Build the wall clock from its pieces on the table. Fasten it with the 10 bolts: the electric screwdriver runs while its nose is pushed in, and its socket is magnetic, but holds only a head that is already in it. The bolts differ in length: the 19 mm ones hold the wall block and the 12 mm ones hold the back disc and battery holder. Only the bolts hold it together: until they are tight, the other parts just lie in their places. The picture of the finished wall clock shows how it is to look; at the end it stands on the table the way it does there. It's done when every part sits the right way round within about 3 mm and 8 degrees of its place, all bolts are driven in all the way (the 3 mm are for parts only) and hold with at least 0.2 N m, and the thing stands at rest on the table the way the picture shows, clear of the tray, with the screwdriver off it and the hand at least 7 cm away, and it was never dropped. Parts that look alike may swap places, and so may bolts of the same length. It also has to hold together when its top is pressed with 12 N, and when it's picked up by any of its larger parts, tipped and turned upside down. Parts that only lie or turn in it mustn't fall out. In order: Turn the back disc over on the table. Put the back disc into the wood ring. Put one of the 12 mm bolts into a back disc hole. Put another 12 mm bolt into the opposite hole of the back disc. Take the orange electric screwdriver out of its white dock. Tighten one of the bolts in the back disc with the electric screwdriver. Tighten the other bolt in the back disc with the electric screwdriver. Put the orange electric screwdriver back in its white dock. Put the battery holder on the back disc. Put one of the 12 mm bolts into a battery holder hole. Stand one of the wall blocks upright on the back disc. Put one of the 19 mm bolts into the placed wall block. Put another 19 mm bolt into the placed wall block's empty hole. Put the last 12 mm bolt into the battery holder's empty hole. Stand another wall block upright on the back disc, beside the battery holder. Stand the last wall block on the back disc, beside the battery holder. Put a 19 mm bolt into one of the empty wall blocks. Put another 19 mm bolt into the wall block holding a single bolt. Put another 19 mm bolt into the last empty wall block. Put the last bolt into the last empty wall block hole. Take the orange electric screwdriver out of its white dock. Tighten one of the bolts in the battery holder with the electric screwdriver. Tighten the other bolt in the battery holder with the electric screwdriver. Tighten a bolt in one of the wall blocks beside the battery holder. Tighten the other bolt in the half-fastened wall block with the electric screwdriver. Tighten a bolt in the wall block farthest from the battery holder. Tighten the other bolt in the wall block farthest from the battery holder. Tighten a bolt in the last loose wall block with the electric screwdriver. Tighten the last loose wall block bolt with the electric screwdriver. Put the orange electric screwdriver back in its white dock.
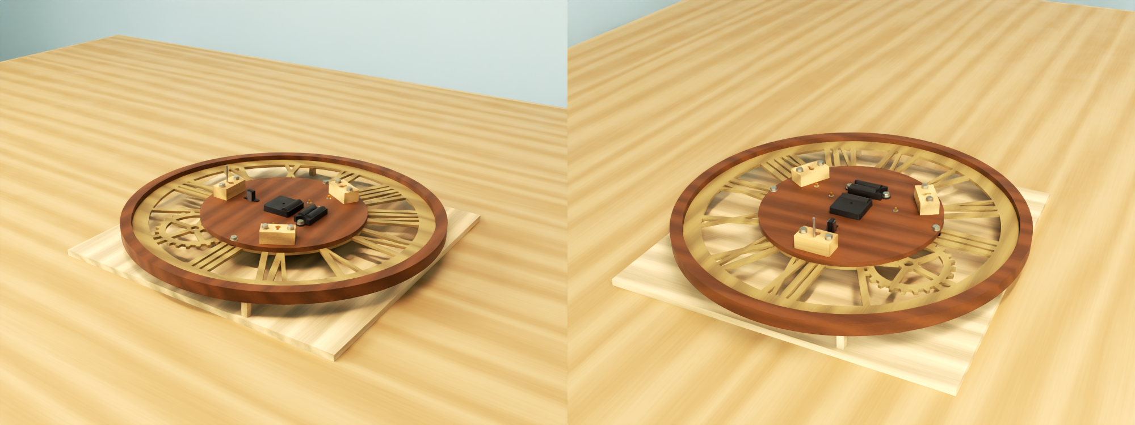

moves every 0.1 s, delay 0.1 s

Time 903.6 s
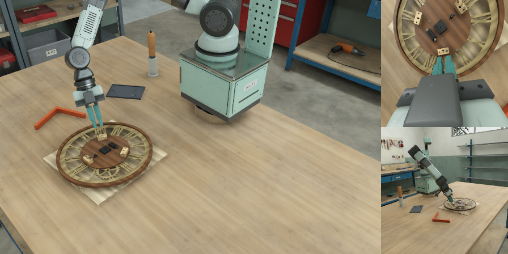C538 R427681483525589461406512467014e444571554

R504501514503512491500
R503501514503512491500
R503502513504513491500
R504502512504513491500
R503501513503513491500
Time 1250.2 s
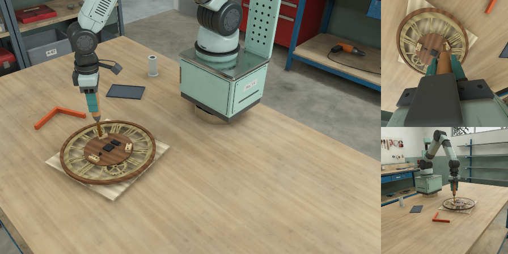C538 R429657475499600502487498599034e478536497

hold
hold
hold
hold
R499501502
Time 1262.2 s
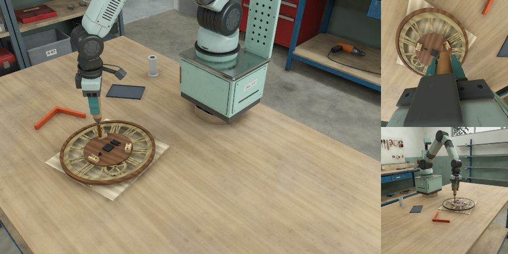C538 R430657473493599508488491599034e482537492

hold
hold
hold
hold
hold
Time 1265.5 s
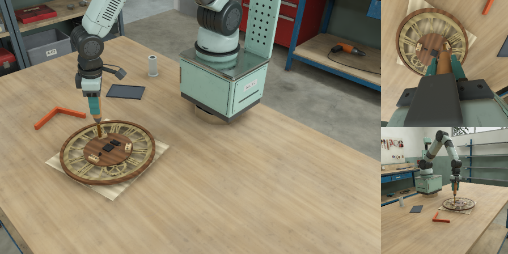C538 R430657473493599508488491599034e482537492

hold
hold
hold
hold
hold
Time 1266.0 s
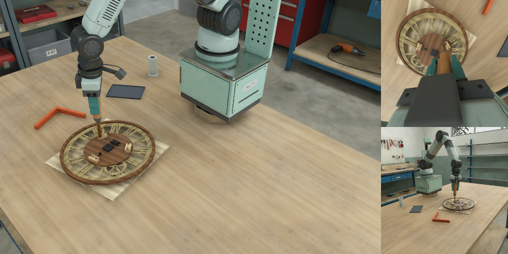C538 R430657473493599508488491599034e482537492

hold
R500500500
R500499500
R500497500
R500496500
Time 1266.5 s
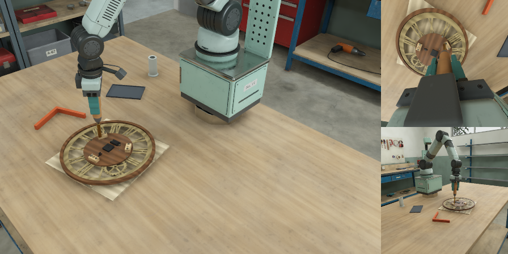C538 R430657473493599508488491599034e483537492

R500495500
R500496500
R500497500
hold
hold
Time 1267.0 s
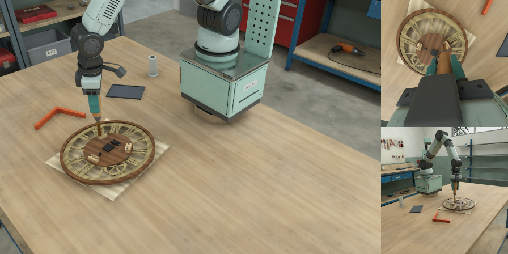C538 R430655473493599508488491599034e483536492

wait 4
R500498500
R499497501499500499500
R498495502498500498500
R497493503496500496500
R497492504495500496500
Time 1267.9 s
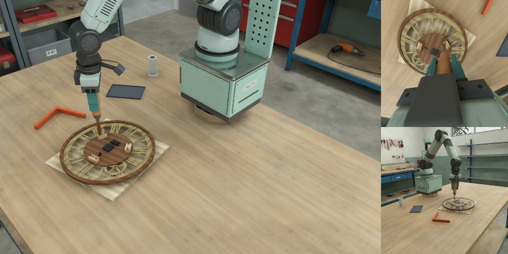C538 R430654474495600506487494599034e482535494

R498493504495500497500
R499496502497500498500
hold
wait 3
R500498500
hold
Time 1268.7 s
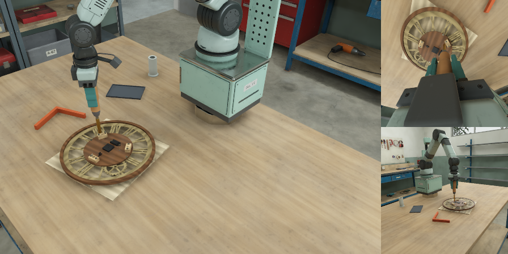C538 R429652475500600500487500599034e480534499

R500499500
hold
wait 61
R499500501
R496502505
R493503507
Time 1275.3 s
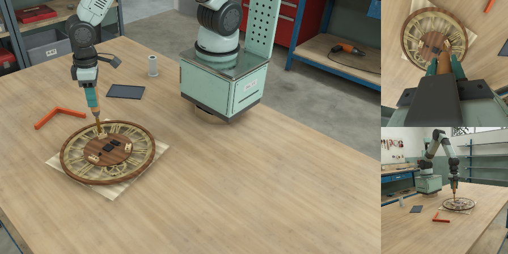C538 R428652475500600500487500599034e480534500

R495504505
R499504501
R501505500
R500504500
R500504500
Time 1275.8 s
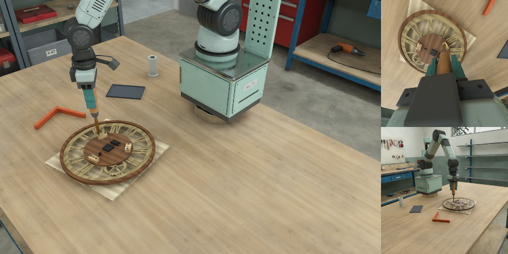C538 R427655477500600500487500599034e477536500

R500504500
R500504500
R500505500
hold
hold
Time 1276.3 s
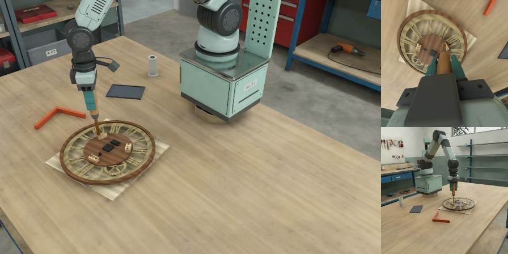C538 R427656477500600500487500599034e476537499

hold
R501503500
R501504500
hold
hold
R500504501
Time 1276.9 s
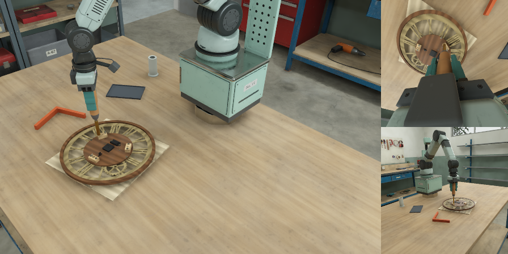C538 R427656477500600500487500599034e476537499

hold
hold
hold
R501504500
hold
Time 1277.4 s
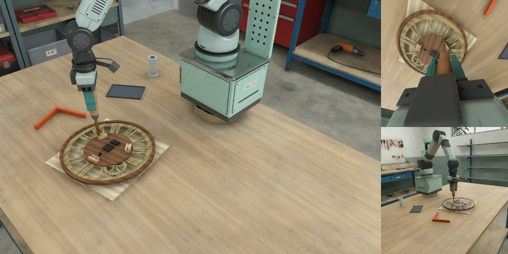C538 R427657477500600500487500599034e476537499

hold
R500504500
hold
hold
hold
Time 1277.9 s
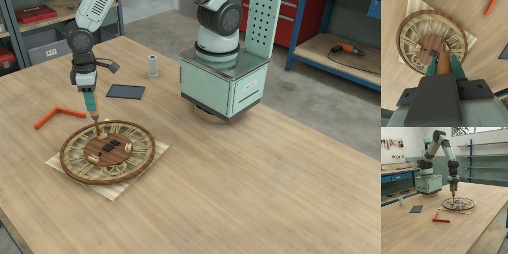C538 R427657477500600500487500599034e476537499

hold
hold
hold
R501496501
R501485501
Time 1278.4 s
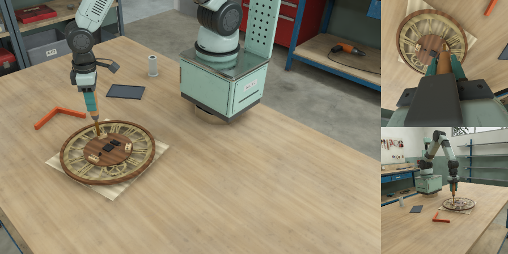C538 R427657477500600500486500599034e476537499

R500484501
hold
R500497500
hold
R500499500
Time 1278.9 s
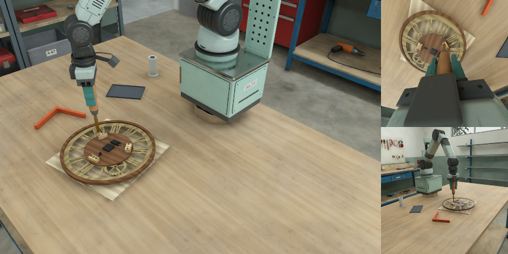C538 R427652477500600500487500599034e478534500

hold
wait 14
R500500500
R500502500
R501503500
R501504500
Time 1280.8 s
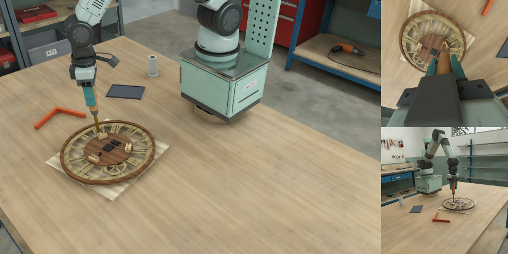C538 R427653477500600500487500599034e478535500

R500504499
R500504500
R500504500
R500504500
R500504500
